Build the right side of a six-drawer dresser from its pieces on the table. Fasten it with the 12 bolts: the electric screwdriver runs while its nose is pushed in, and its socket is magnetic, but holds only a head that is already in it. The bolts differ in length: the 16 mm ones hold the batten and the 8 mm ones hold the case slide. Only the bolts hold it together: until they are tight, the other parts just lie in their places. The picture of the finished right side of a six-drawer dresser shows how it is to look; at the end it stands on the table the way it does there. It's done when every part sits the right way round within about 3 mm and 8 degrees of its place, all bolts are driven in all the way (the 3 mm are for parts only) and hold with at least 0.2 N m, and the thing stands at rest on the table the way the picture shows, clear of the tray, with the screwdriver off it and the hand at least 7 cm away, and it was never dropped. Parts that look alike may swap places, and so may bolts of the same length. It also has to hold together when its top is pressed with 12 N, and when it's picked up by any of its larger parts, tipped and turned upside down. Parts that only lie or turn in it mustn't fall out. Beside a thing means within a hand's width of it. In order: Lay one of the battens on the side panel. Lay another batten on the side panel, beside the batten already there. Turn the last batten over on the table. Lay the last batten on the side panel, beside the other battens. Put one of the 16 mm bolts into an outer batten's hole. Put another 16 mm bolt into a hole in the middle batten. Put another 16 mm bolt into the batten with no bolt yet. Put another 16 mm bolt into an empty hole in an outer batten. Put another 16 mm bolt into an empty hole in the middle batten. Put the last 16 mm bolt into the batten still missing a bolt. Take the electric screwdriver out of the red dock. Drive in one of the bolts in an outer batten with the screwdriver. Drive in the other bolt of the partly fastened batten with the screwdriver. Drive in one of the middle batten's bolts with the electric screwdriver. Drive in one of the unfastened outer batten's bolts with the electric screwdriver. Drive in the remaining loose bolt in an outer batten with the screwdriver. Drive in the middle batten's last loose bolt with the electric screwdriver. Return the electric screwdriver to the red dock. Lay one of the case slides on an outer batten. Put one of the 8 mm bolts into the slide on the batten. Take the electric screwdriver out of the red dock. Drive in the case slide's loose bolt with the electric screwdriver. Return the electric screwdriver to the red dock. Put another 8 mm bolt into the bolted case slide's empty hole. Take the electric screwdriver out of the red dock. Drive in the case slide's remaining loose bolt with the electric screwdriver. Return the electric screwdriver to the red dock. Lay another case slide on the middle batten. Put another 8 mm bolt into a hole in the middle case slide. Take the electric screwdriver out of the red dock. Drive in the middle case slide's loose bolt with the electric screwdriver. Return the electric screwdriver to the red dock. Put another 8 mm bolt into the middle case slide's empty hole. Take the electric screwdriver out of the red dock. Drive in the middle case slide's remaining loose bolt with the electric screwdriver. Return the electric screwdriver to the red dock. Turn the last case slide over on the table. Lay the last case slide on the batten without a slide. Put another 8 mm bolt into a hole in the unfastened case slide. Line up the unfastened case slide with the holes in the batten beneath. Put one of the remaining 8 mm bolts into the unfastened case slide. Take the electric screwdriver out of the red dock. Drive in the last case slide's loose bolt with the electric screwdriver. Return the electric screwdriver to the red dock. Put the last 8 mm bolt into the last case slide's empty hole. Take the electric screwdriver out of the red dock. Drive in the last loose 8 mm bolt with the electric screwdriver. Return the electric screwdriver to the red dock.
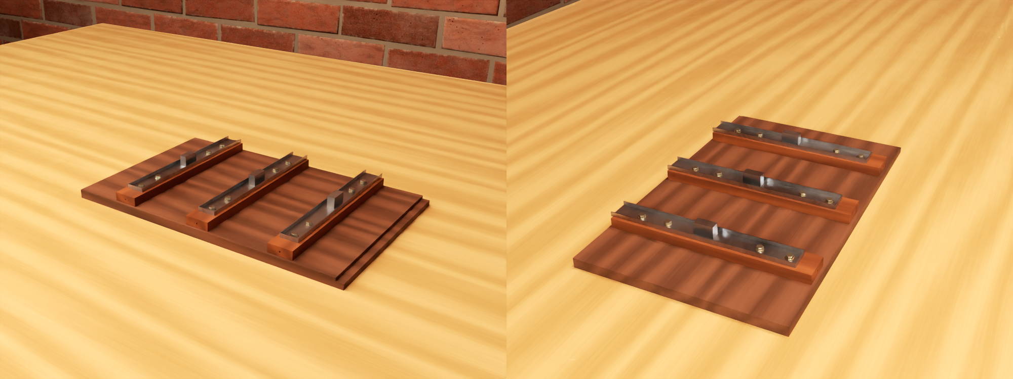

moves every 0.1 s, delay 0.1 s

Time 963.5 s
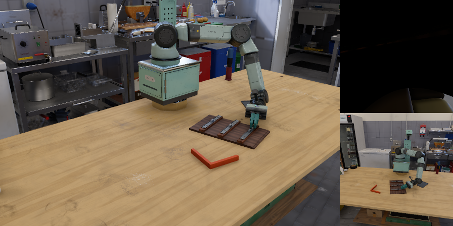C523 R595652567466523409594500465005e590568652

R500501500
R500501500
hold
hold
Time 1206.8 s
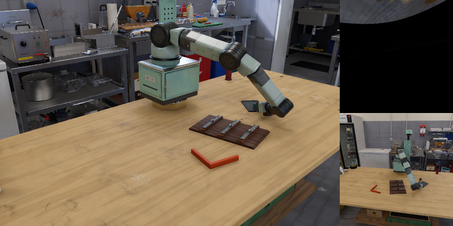C523 R617658638475534591404500474012e574582600

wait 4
R500501500
hold
hold
hold
R500500500500500500496
hold
R500500500500500500496
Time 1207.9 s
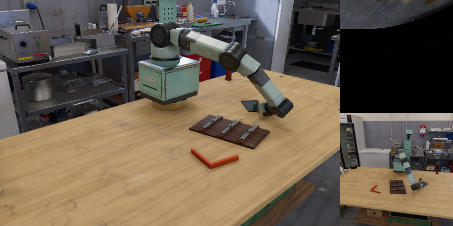C523 R617658638475534591404500474012e574583600

hold
R500500500500500500497
hold
hold
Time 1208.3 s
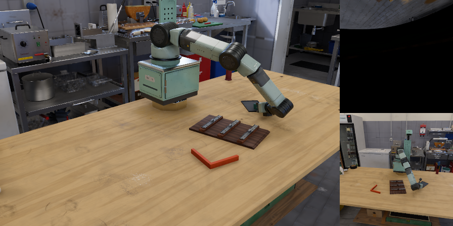C523 R617658638475534591404500473005e574583600

R500500500500500500504
hold
hold
hold
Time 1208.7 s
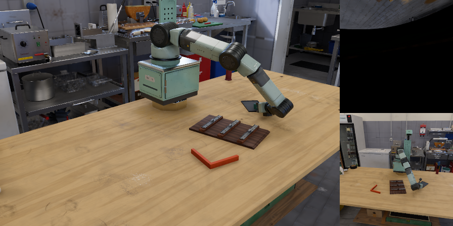C523 R617658638475534591404500474005e574583600

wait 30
R499492500500500499500
R499482499
R497476490496501494500
R492476479492502487500
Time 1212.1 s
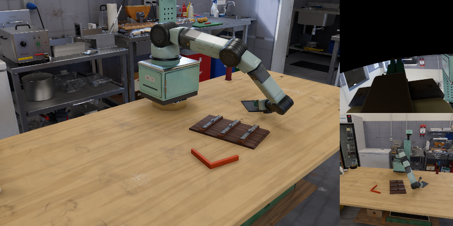C523 R616652636477537590403503474005e573573596

R487480469489502482500
R484487463487501481500
R483491457484499480500
R483494456483498481500
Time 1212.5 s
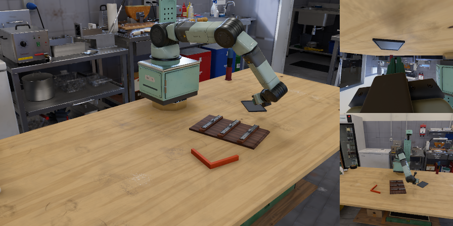C523 R610645620492558581407526473005e562550586

R483496455482498482500
R482497454481497483500
R482499454479495485500
R481501455479495488500
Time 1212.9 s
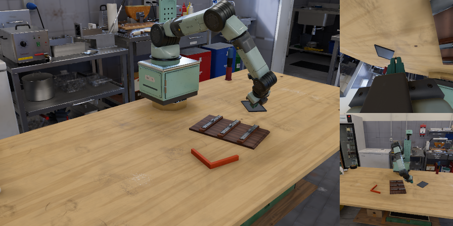C523 R603644601506579561418539459005e551534582

R480503453478494490500
R479504453477493492500
R479503455478492494500
R478503453478491496500
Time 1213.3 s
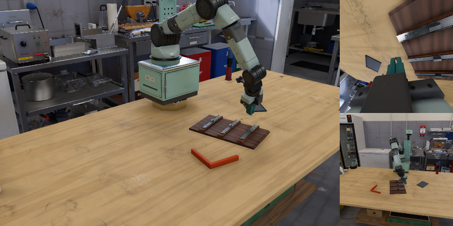C523 R594645580513593534428532438005e543524582

R479503453479491499500
R479503451479491501500
R480505454481492503500
R482509461484493504500
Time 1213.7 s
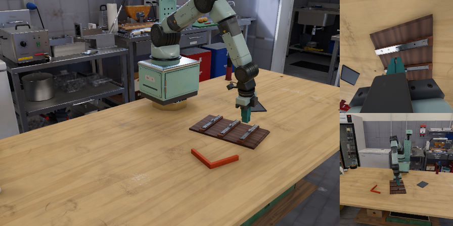C523 R584647560510599506438511423005e543520584

R487512473488495504500
R492513484493497503500
R497512493
R499511498499500500500
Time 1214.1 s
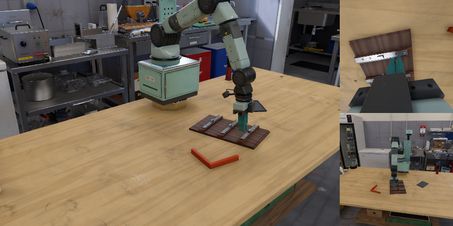C523 R580652552506600495442499419005e547524585

R500507500499500500500
hold
hold
hold
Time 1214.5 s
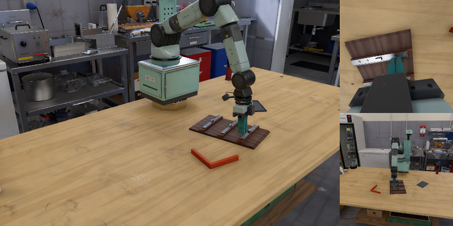C523 R581653552506600494442499419005e548525585

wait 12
R501501500
R501502499
R501503499500500499500
R501502499
R501501500
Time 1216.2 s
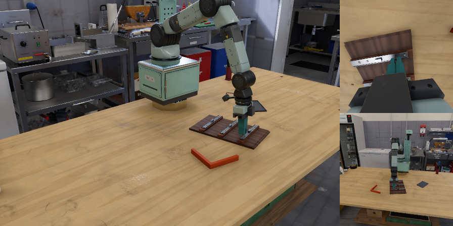C523 R581654551507600494442499419005e548526584

R501501500
hold
R500501500
R500501500
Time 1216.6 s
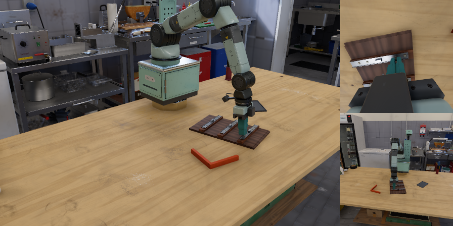C523 R581655551507600494442499419005e548526584

R500501500
R500501500
R500502500
hold
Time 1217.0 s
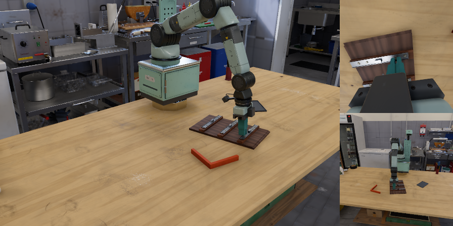C523 R581655551507600494442499419005e548526584

R500501500
R500501500
hold
R500501500
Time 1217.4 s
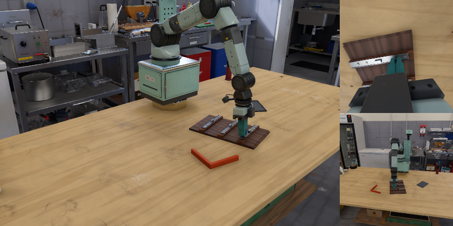C523 R581656551507600494442499419005e548527584

R500501500
R500501500
hold
R500502500
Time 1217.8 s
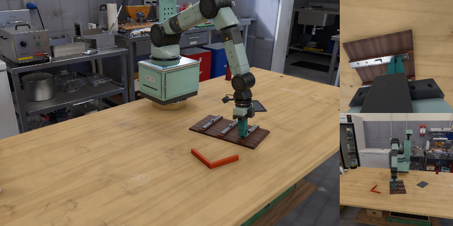C523 R581656551507600494442499419005e549527584

R500501500
hold
hold
hold
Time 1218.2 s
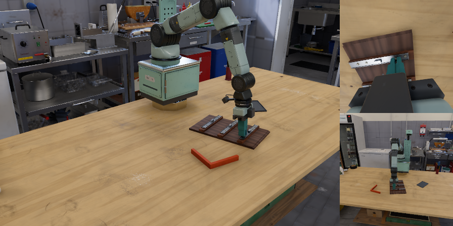C523 R581656551507600494442499419005e549527584

R500501500
hold
hold
hold
